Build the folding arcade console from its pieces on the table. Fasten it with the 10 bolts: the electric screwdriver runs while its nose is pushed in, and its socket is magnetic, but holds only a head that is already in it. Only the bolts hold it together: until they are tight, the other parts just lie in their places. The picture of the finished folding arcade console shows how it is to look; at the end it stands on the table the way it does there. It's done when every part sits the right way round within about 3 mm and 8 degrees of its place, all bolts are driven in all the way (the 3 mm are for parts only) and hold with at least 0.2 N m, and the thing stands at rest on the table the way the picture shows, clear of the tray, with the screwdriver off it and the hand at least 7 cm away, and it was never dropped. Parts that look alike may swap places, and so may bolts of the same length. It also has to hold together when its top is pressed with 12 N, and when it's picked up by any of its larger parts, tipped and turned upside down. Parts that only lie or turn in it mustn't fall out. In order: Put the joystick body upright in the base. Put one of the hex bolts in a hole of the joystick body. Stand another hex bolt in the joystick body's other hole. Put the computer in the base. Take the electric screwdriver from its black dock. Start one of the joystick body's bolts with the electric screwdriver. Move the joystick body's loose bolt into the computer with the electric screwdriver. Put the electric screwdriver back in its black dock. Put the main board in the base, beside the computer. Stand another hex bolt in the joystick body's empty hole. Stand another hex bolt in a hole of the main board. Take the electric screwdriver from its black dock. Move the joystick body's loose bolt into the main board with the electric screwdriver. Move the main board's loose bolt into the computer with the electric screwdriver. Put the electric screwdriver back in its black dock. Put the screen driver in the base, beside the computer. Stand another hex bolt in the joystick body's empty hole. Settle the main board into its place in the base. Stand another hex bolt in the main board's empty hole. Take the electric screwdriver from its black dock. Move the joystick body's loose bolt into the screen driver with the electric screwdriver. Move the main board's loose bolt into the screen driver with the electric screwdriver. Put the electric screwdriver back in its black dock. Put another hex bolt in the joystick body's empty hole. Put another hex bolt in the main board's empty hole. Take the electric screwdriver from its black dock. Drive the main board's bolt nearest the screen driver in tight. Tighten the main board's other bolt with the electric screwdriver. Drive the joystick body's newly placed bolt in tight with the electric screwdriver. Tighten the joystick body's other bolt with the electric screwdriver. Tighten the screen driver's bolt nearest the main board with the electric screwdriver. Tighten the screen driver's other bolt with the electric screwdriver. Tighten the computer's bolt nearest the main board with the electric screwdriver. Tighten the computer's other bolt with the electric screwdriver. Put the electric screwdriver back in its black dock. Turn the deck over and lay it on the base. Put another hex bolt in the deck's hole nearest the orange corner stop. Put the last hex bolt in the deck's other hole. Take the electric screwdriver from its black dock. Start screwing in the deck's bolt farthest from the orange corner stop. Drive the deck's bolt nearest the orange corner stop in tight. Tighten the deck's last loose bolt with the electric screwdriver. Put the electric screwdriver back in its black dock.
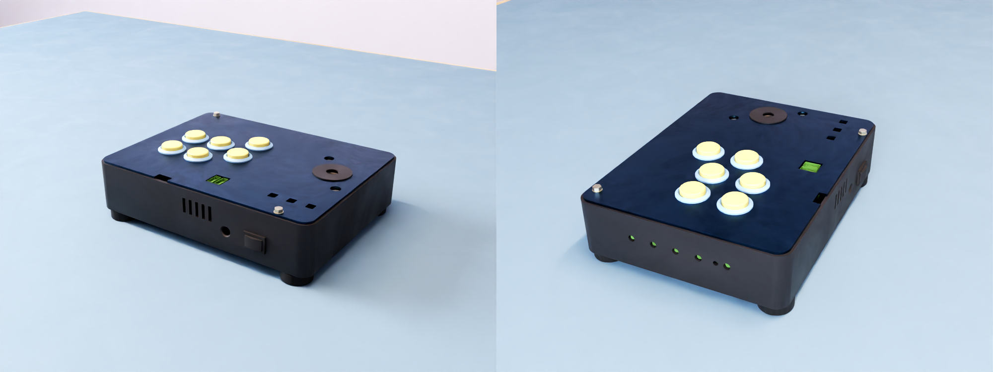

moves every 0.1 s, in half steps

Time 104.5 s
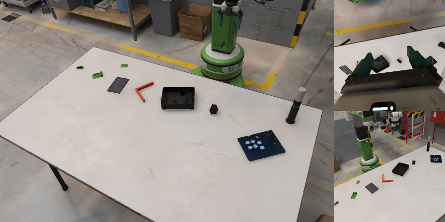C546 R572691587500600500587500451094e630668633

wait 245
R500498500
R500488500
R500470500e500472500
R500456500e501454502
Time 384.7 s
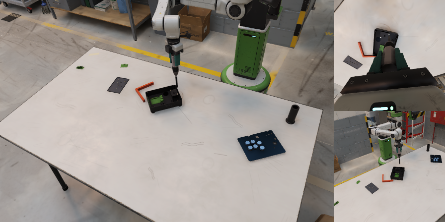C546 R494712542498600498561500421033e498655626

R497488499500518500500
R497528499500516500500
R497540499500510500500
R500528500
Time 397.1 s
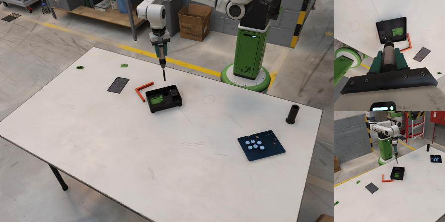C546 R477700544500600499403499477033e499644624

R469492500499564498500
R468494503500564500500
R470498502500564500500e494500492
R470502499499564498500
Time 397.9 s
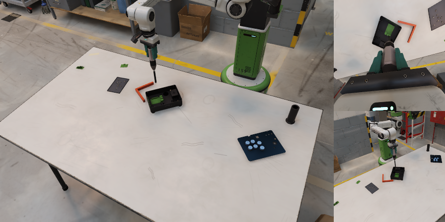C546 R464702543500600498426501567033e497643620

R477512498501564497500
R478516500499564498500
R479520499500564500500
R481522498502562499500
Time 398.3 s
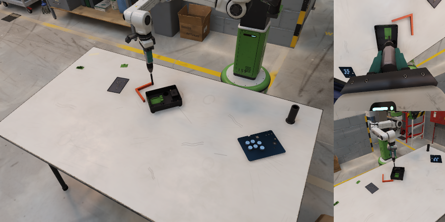C546 R459706543501600498465502594033e496644618

R483526497501564497500
R483526497499564498500
R484528499502564499500
R484528499502564499500
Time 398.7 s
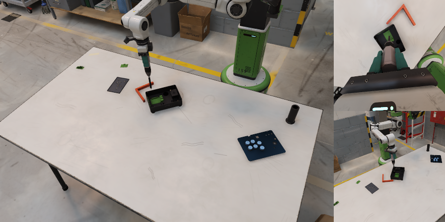C546 R455713543502600499512501599033e495646616

R486528498502562499500
R486524498501556497500
R486520498499548498500
R488518499500538500500
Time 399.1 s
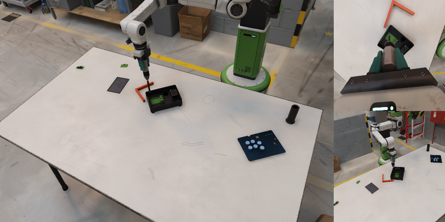C546 R452719542502600498549501587033e494649613

R493516499500524500500
R497514499502512499500
hold
R500500500500502500500
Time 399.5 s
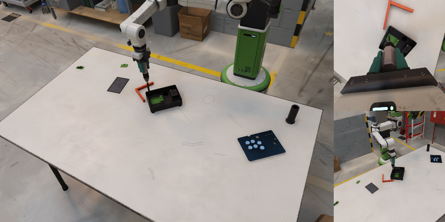C546 R451721542503600499556500583033e494650612

hold
R500496500
hold
hold
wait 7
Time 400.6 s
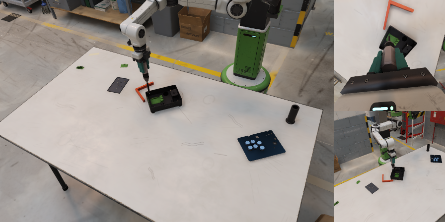C546 R451721542503600498557500582033e494650612

hold
hold
hold
hold
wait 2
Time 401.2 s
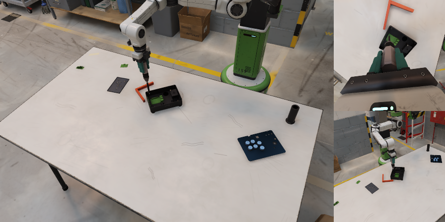C546 R451721542503600498557500582033e494650612

hold
hold
hold
hold
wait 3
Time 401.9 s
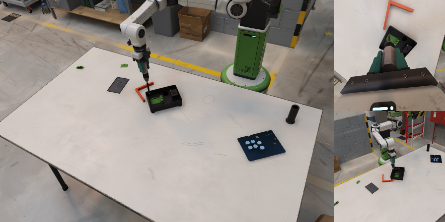C546 R451721542503600498557500582033e494650612

hold
hold
hold
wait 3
R500502500
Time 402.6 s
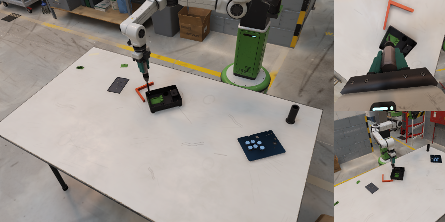C546 R451721542503600498557500582033e494650612

R500518500
R501532502
R501540502
R502540504
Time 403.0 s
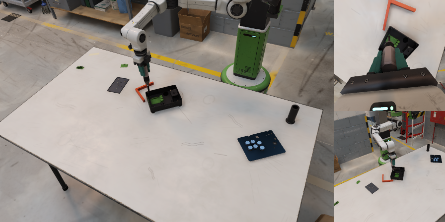C546 R451729542503600498557500582033e493654612

R501532502
R503518501
R503506501
R500500500
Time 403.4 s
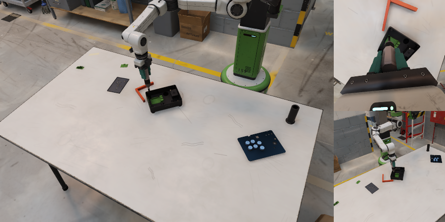C546 R452733543503600498557500582033e493657612

hold
R500498500
R500500500
hold
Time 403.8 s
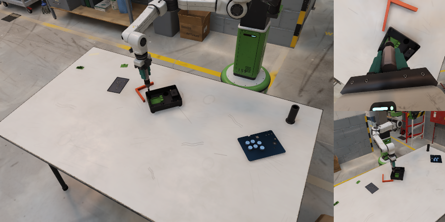C546 R451733542503600498557500582033e493657612

hold
R500498500
R500500500
hold
R500500500
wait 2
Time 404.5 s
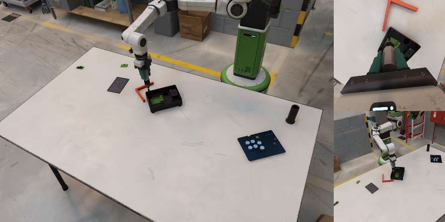C546 R451734542503600498557500582033e493657611

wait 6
R502496499
R502492499
hold
hold
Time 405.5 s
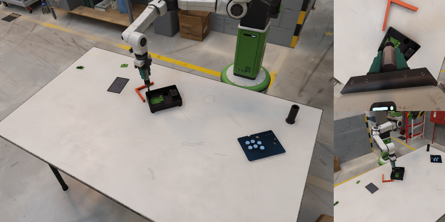C546 R451733542503600498557500582033e493657612

hold
R501498502
R501500502
hold
R500500500
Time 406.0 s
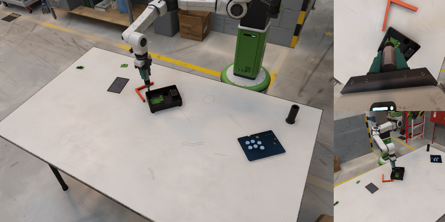C546 R452734542503600498557500582033e493657612

hold
R500500500
hold
hold
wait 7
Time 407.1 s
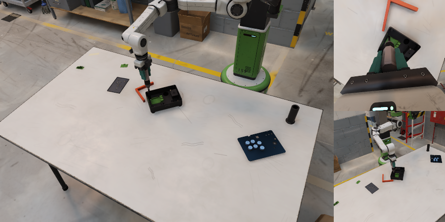C546 R451734542503600498557500582033e493657612

R500498500
hold
R503498501
hold
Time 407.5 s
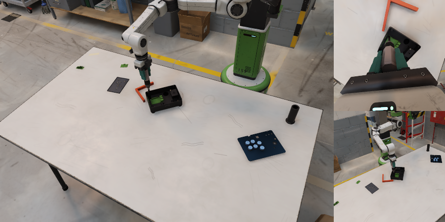C546 R452734542503600498557500582033e493657612

R503498501
R503500501
hold
R500500500
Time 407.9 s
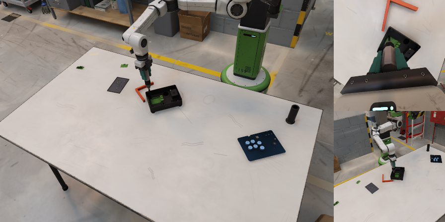C546 R452735542503600498557500582033e493658612

hold
hold
R501498502
hold
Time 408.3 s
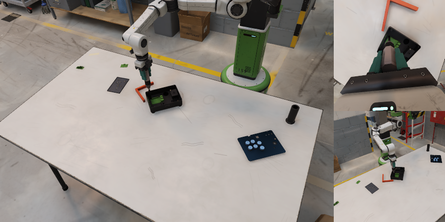C546 R452735543503600498557500582033e493658612

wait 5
R500500500
R502502499
R502504499
R501504502
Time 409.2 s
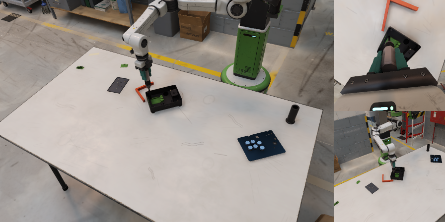C546 R452735542502600498557500582033e493658612

R500506500
R500506500
R500506500
hold
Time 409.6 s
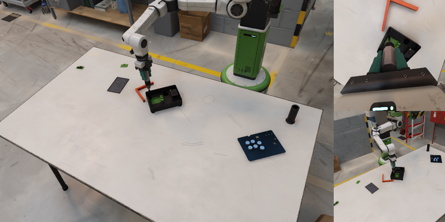C546 R452736542503600498557500582033e493658612

hold
hold
hold
hold
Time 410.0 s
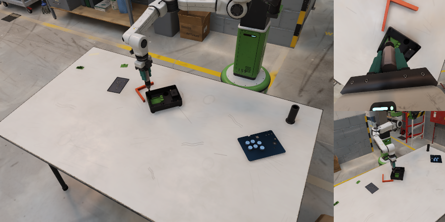C546 R452736542503600498557500582033e493658612

hold
hold
R501500502
R499498503
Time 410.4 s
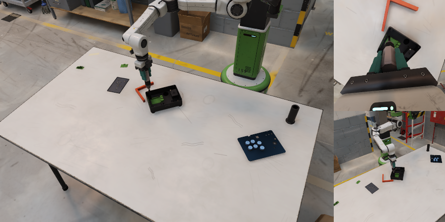C546 R452735543503600498557500582033e493658612

hold
R500500500
hold
hold
